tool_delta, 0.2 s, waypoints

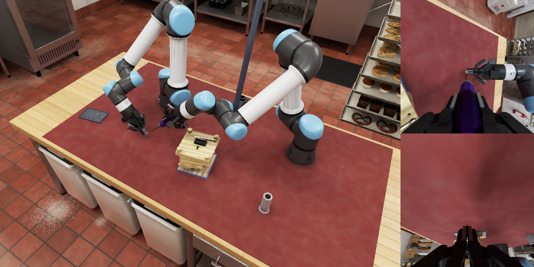R -284 1064 1113, 56 76 -33, 52 -1 86, 1. L -133 907 1019, -60 72 36, -61 -70 37, 30. Camera 1143, 1 70 72, 100 -2 0

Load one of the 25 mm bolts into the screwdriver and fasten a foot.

R500500500500500500499 L501494527498500501490
